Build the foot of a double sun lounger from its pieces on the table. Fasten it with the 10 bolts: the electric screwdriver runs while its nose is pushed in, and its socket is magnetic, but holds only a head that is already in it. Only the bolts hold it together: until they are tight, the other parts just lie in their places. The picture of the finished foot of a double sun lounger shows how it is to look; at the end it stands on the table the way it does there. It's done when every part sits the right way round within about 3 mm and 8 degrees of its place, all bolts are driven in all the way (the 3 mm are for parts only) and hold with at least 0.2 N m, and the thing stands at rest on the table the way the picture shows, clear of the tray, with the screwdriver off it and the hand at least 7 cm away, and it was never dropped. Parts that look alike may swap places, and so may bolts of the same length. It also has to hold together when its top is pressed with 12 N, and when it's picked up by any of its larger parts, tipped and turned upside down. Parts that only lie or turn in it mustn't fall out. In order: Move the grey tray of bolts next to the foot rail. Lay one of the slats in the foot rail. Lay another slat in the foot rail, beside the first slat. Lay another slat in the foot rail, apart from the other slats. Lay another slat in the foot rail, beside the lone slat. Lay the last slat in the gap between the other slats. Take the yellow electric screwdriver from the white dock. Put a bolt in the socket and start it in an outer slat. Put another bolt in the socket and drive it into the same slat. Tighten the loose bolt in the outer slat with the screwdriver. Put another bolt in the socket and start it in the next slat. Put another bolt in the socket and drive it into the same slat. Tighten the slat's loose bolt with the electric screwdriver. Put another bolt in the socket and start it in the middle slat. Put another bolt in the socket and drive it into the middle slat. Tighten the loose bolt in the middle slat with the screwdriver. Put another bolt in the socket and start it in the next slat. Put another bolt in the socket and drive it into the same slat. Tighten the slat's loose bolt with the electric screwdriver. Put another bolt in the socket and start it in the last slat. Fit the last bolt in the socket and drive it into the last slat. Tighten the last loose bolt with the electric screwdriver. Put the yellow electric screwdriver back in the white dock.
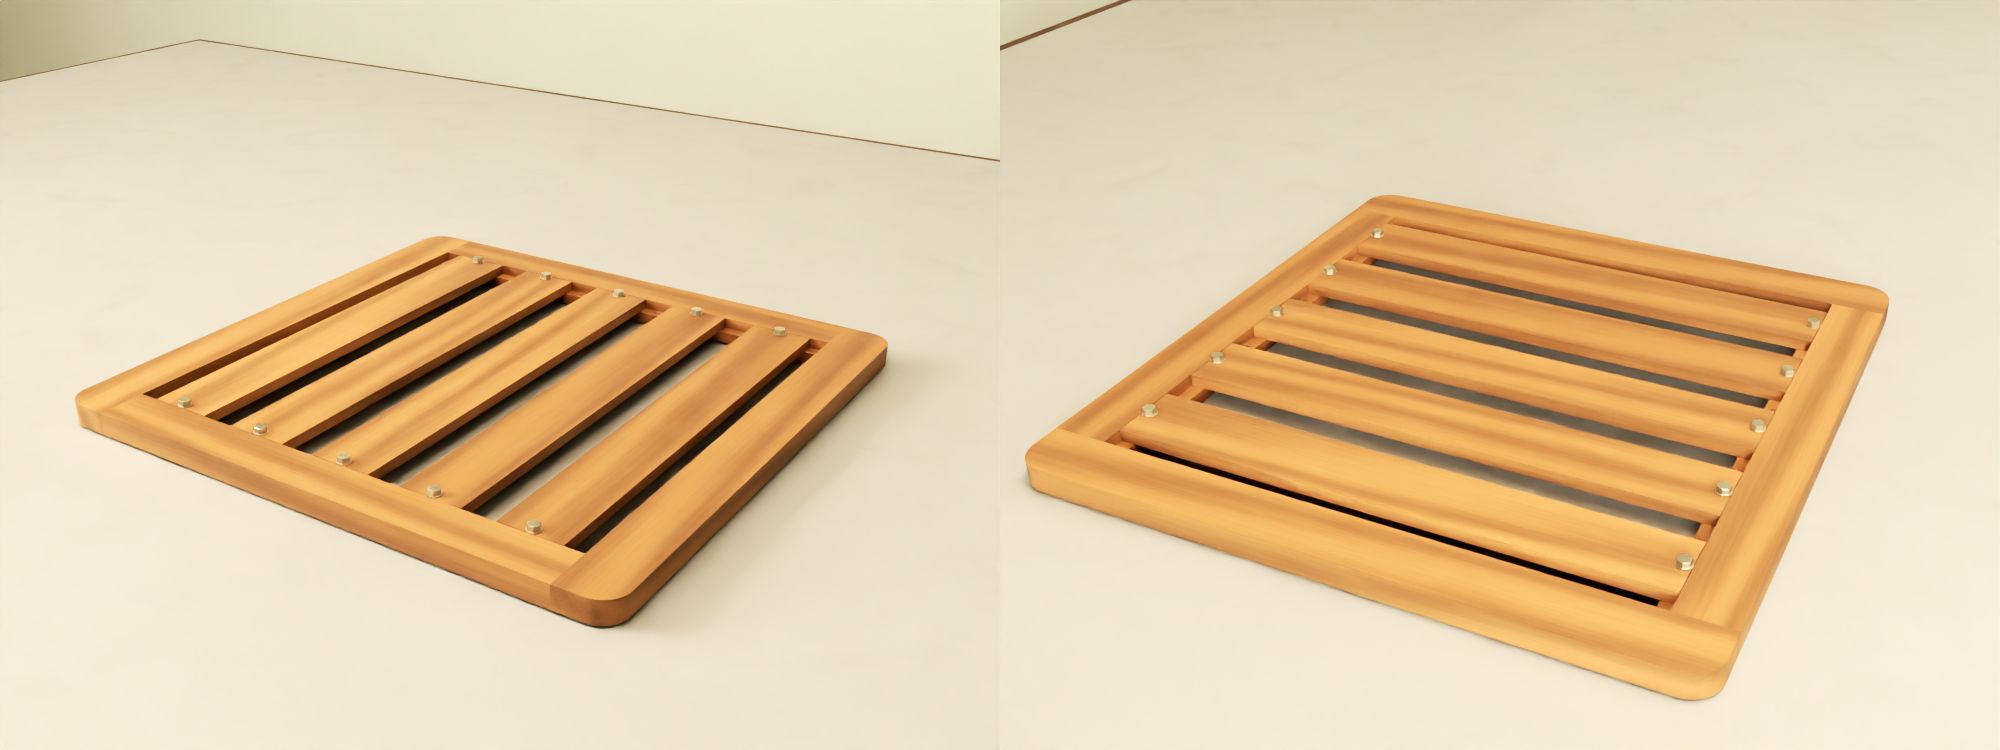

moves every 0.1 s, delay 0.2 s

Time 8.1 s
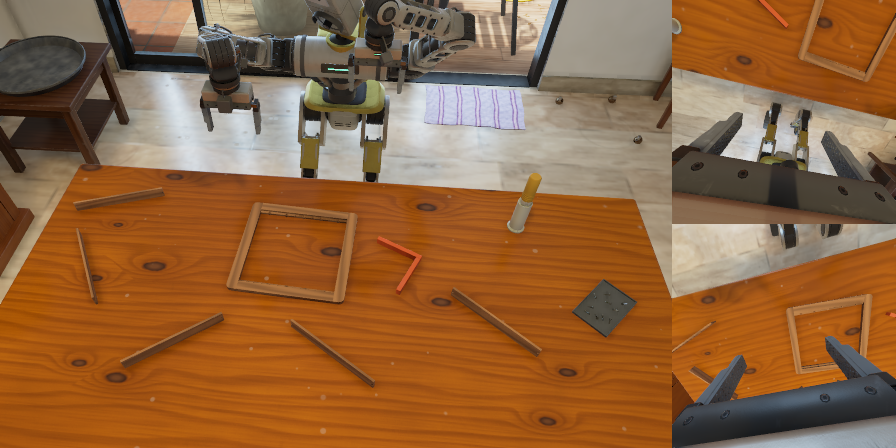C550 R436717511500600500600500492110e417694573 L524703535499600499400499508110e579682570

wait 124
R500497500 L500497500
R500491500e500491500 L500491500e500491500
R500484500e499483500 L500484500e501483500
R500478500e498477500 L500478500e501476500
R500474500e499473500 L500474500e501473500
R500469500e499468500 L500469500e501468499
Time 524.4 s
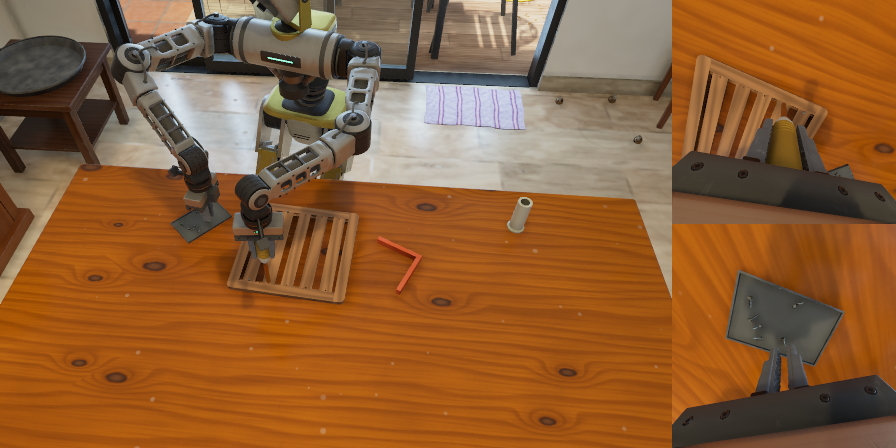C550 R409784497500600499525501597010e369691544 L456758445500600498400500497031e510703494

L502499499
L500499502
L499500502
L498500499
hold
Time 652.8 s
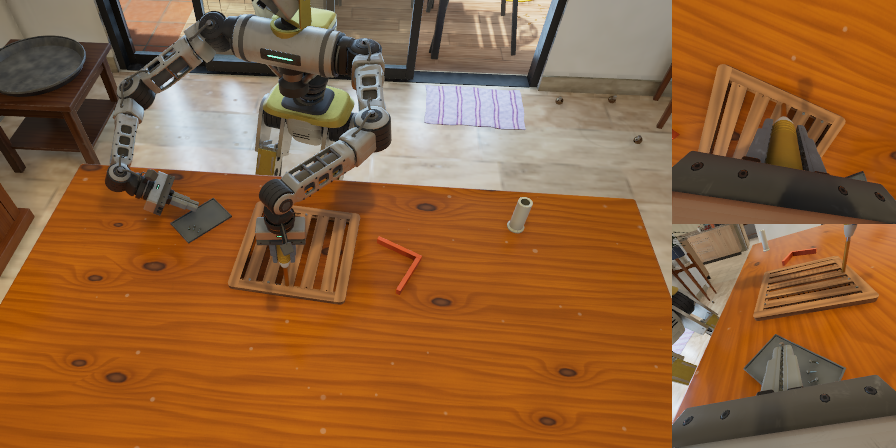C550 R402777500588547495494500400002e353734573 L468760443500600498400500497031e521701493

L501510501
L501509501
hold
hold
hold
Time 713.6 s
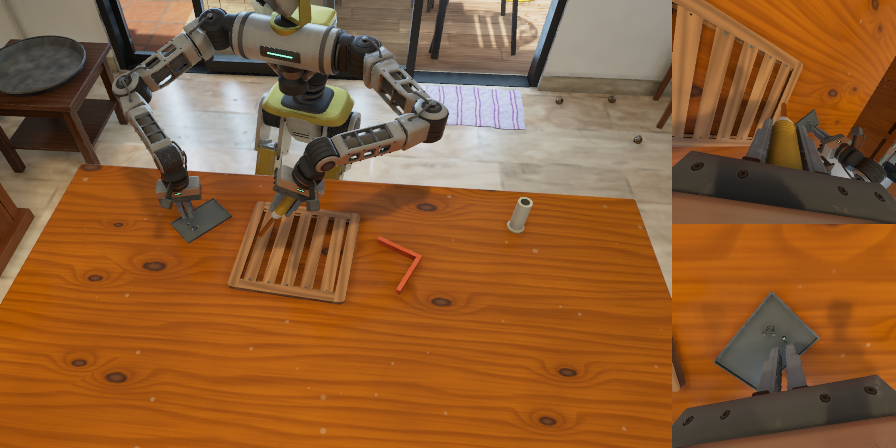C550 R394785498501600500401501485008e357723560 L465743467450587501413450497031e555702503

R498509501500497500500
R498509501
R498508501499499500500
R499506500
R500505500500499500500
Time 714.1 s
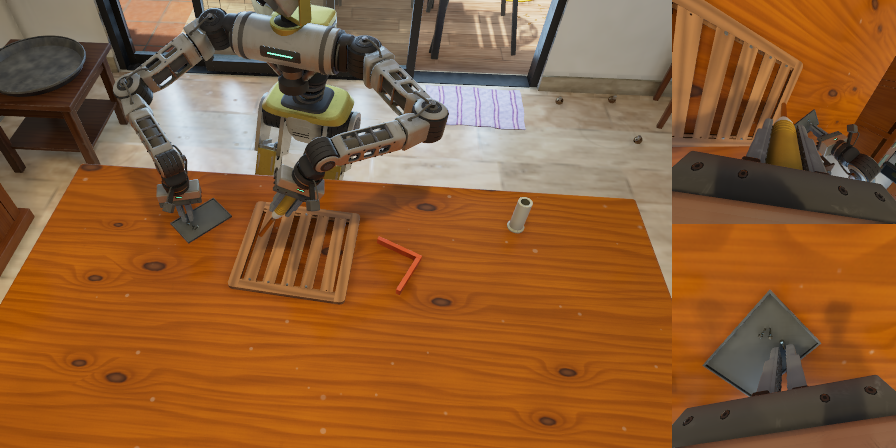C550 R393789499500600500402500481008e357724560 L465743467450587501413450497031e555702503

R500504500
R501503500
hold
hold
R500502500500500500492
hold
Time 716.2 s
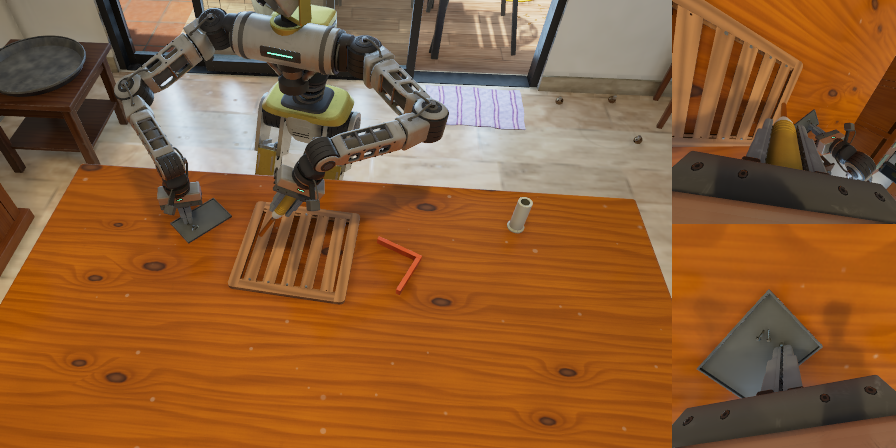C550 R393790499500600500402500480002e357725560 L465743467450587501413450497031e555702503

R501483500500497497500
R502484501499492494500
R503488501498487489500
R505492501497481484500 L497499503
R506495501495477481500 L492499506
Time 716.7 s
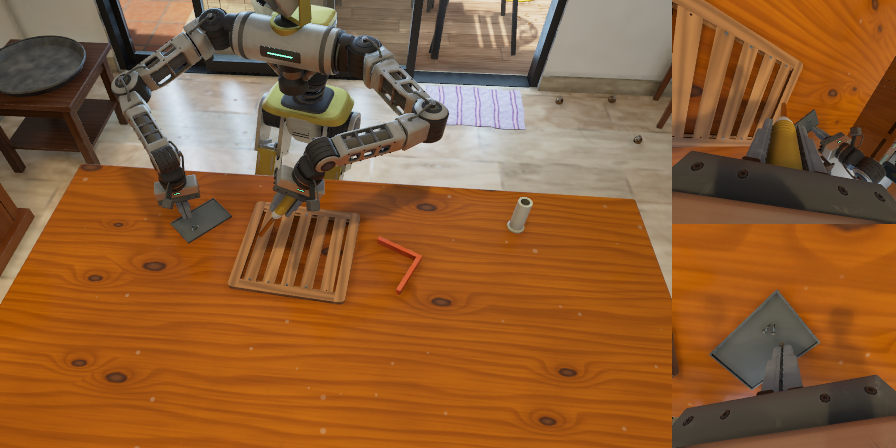C550 R394784499506600499404506472002e356723561 L465743467450587501413450497031e555702503

R507497501492476480500 L483498511
R506497501491477480500 L474499517
R506497501489478480500 L467499522
R506496501487478480500 L463498525
R506495501485478481500 L461498527e474495490
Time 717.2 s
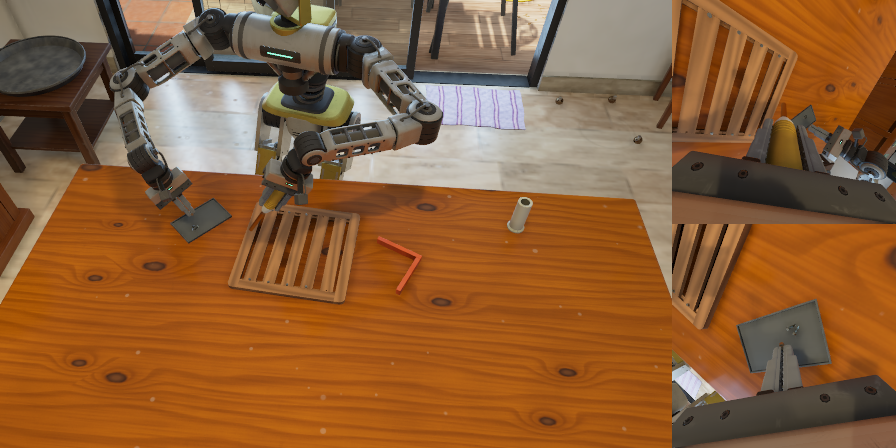C550 R397782499544590497434530431002e352726570 L454743474450587501413450497031e549701500

R506494501484479481500 L461499528501500501500
R506494501482480480500 L462499527
R507494501481482480500 L462499527
R506495502480484482500 L464500527
R504496501481486483500 L466501525
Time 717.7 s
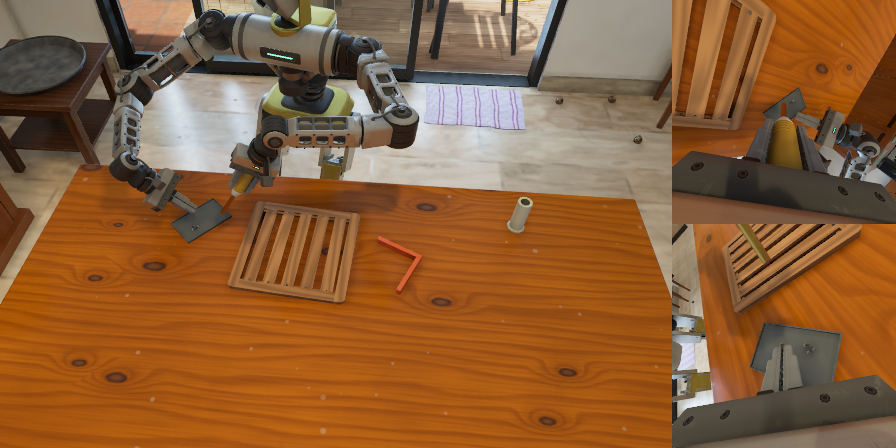C550 R400779500572569495471523407002e352732573 L435742487450586502414450496031e537700496

R503496501484490486500 L471504519
R503497501489493491500 L476508512
R502499500494496495500 L484510507
L491509503
R500500500 L497506501
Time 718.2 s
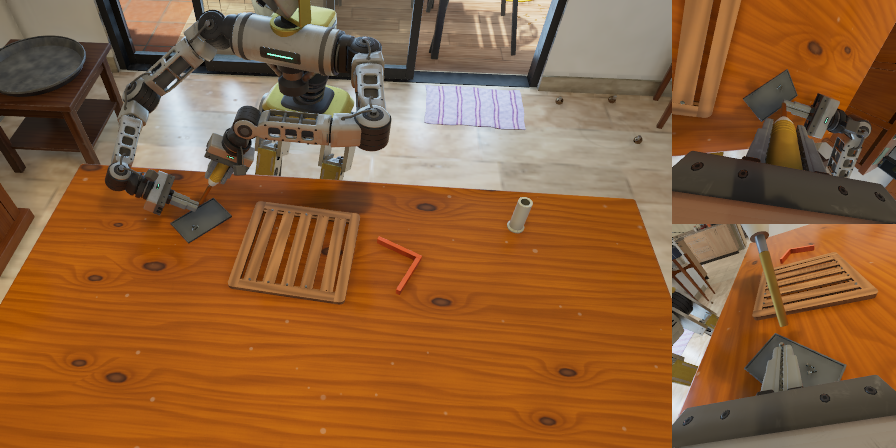C550 R402777500588547495494500400002e356739574 L419746497449586502414449496031e519700493

hold
hold
hold
hold
hold
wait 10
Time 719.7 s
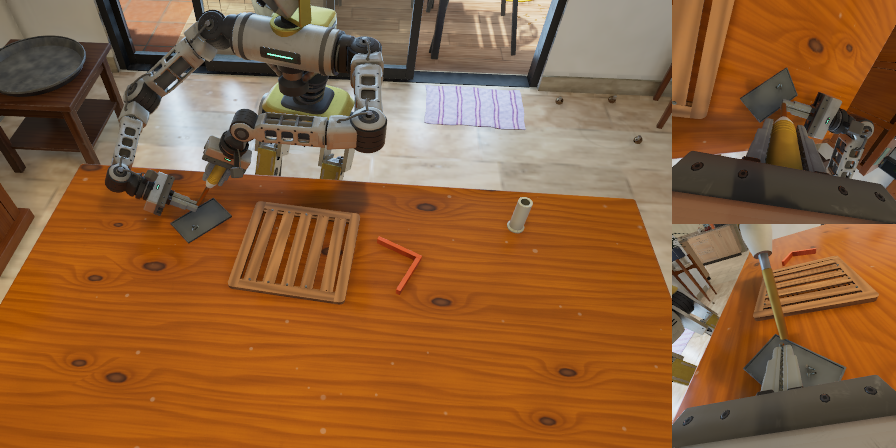C550 R402777500588547495494500400002e356739574 L418747497449586502414449496031e518701493

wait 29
L500500502
L500501503
L500502504
L499502503
L499501502
L499501501
L499502500
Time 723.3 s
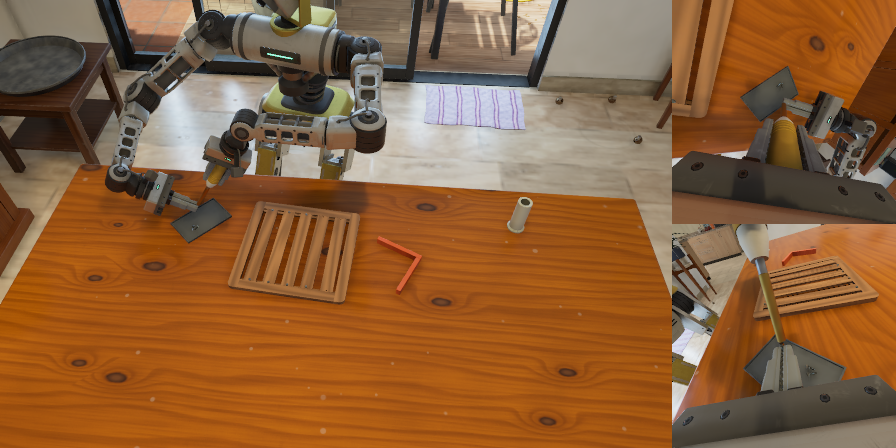C550 R402777500588547495494500400002e356739574 L418748499449586502414449496031e518702493

L498503500
L498502500
R501498500 L497502500
hold
R502497500499500502500 L497502500
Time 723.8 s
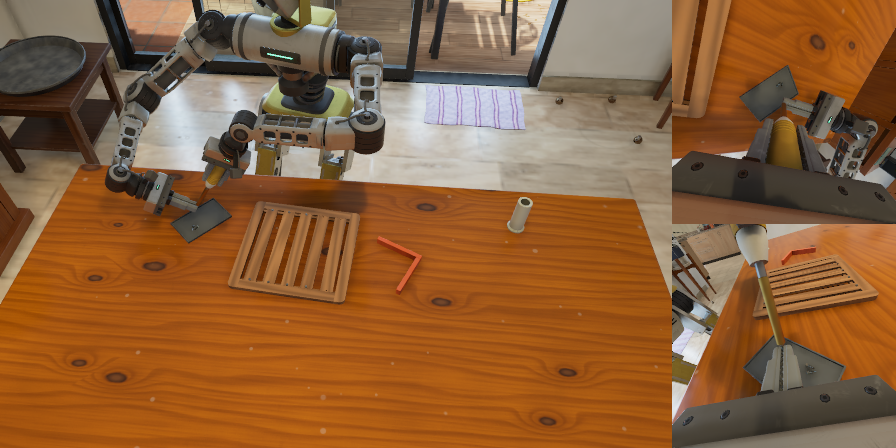C550 R402777500588548495494501400002e356739574 L417749499449586502414449496031e517702493

R501497500500500507500 L497503500
R501497500500499510500e495488499 L497504500
R502497500500499511500 L497505500
R502496500500500509500 L497506500
R501497500501500506500 L497506500
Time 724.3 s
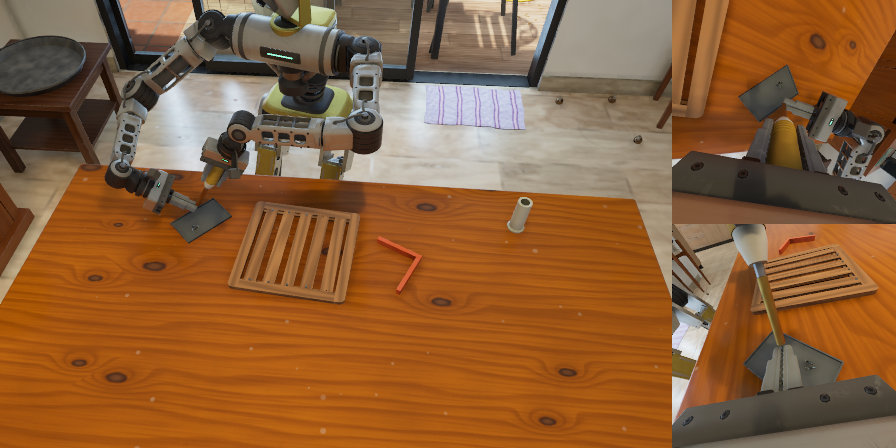C550 R401777500583556495493500400002e354736575 L416750499450586502414450496031e516702493

R502496499500499503500
L500501499499500500500
L502499499
L503498500
L502498500
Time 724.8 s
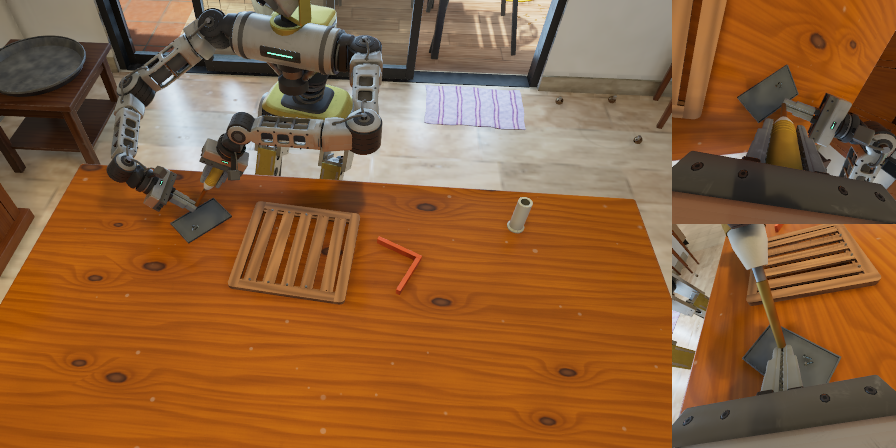C550 R400777500575566495494500400002e353733574 L416750499449586502414449496031e516702493

R501498500500500499500
hold
hold
hold
hold
hold
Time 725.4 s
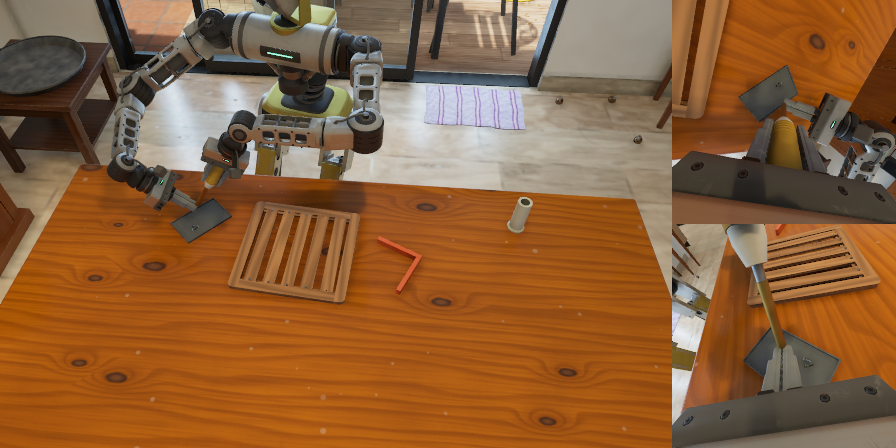C550 R401777500576565495494500400001e353733574 L416750499449586502414449496031e517702493

hold
hold
hold
hold
hold
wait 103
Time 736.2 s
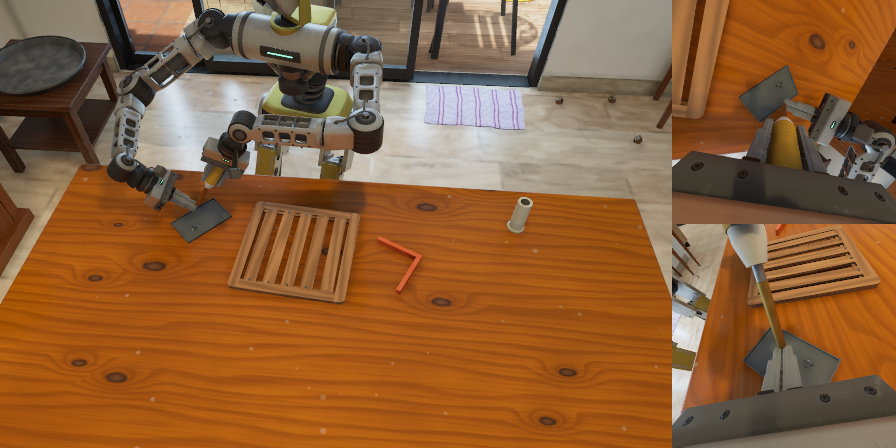C550 R401777500576565495494500400001e353733574 L417750499449586502414449496031e517702493

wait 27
R501500500500500500514
R501500500500500500508
hold
hold
hold
hold
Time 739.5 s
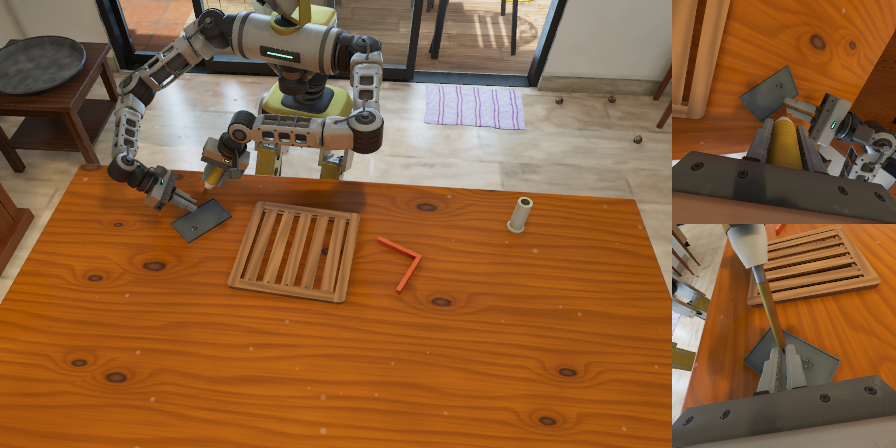C550 R401777500576565495494500400008e353733574 L417750499450586502414450496031e517702493

R499499500 L501498500
R496497501 L503495500
R493495500499499501500 L508491500500500500500
R490493500498498504500 L514488500500500498500
R491496498496495509500 L525489500500500496500
R495501496493491516500 L538493500499500493500
R500505493491488521500 L548498501499500490500e531488503
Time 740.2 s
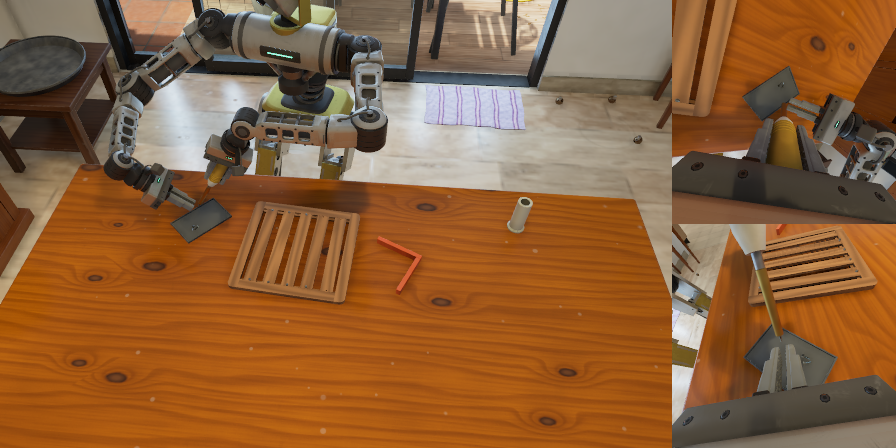C550 R399775500575566495495498400008e352732574 L420747499450587502413451496031e519700493

R502508492491486524500 L553500501500500489500
R502509492492484525503 L554501502500500488500
R503509491493483525500 L555501501499500488500
R502508491494482525500 L555500502499500488500
R502508491496481525500 L555500502500500488500e532491512
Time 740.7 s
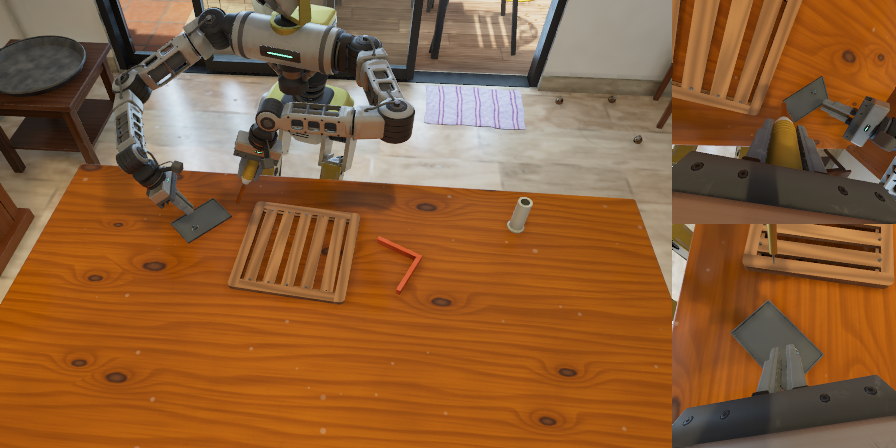C550 R398778497546589498521487403011e353727568 L444745499466594501406466497031e535695495

R502508492498482523500 L555500502500500488500
R502509494499486519500 L554500500499500488500
R501509497500491513500 L552503500500500488500
R500507498500495506500 L547505501500500489500
R500505499500498502500 L538509502500500491500
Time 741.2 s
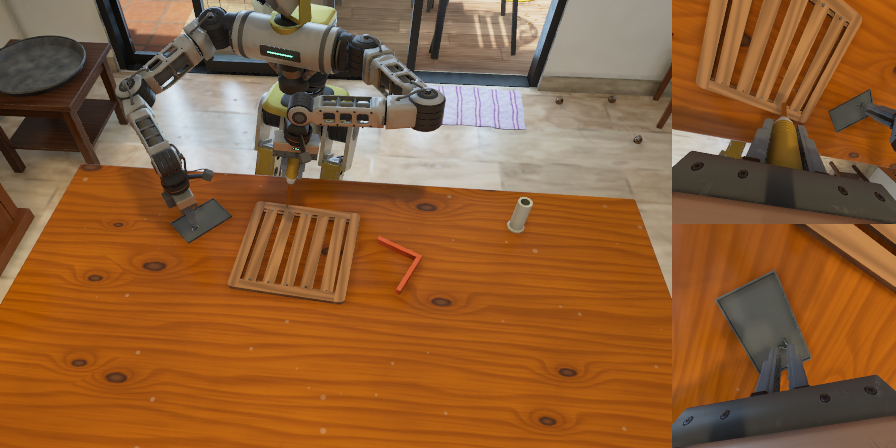C550 R399783492504600500556498417011e362723554 L476746500488599499401488497031e556692504

L524513502499500494500
L512514501500500497500
L505510500
L502506500
hold
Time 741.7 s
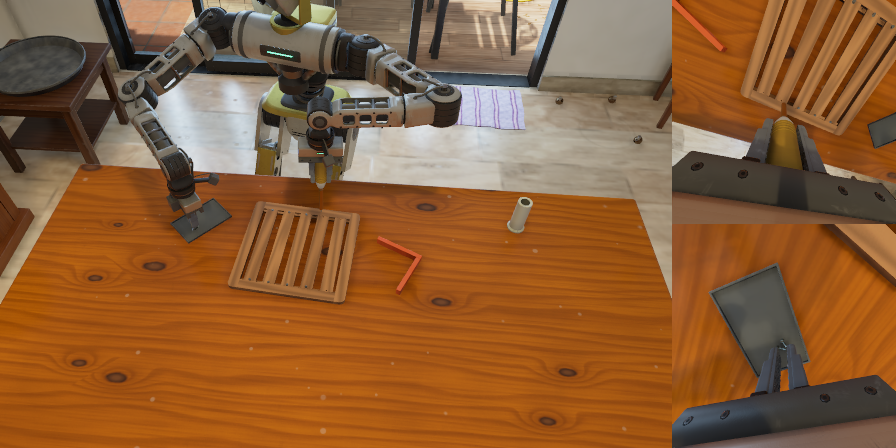C550 R399784492500600500558500419011e362723554 L490751501499600499400499497031e562694508

hold
hold
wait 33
L500501500
L500503500
L500506501
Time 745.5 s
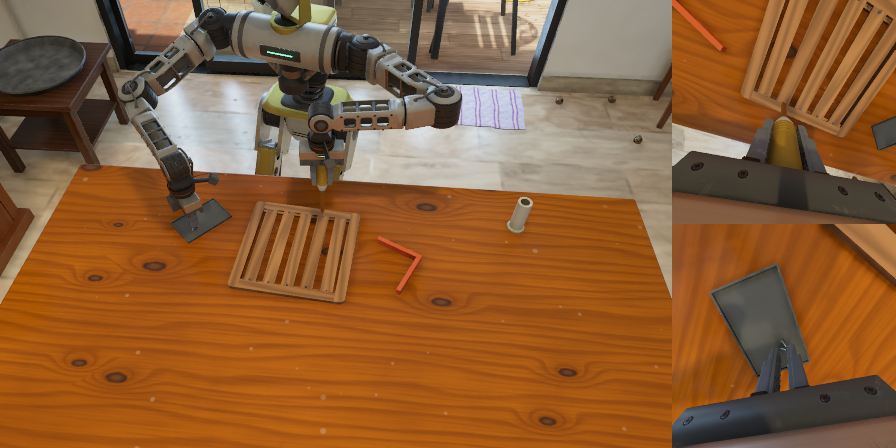C550 R399784492501600500558500419011e362723554 L490753501499600499400499497031e563695508

L500507501
L501507501
L501505500
L500503500
L500502500
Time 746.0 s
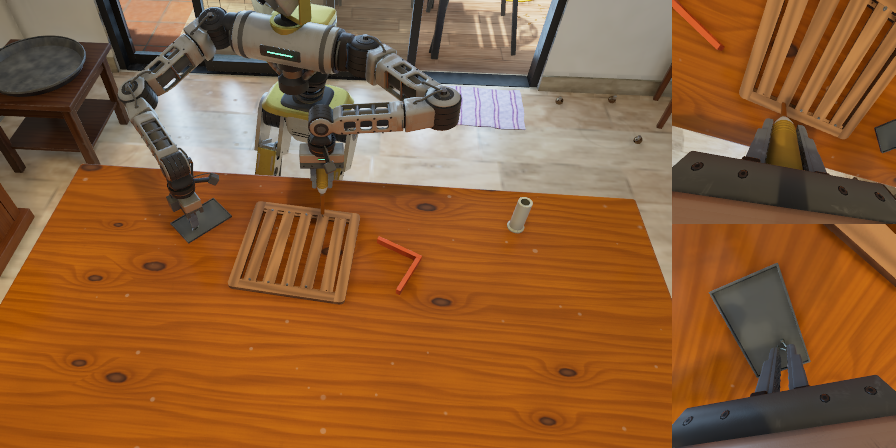C550 R399784492501600500558500419011e362723554 L490756501499600499400499497031e563696508

hold
L500501500
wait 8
L500501500
L501502500
L501503500
L502504500
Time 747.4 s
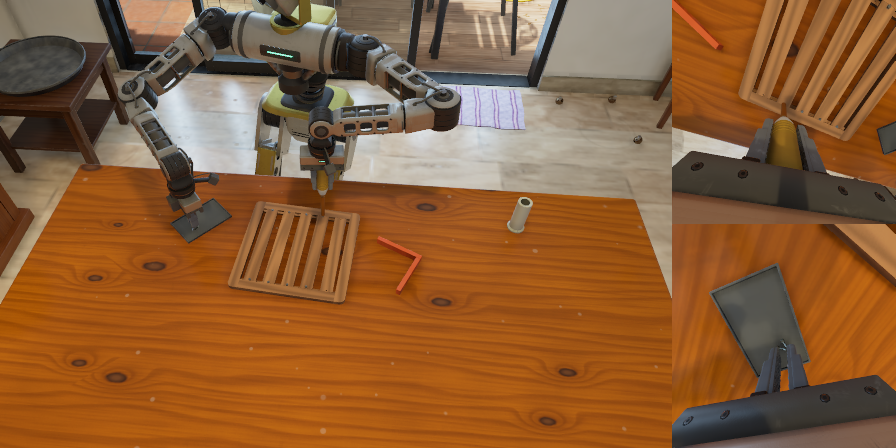C550 R399784492501600500558500419011e362723554 L490757501499600499400499497031e563697508

L502504500
L501504500
hold
L500502500
hold
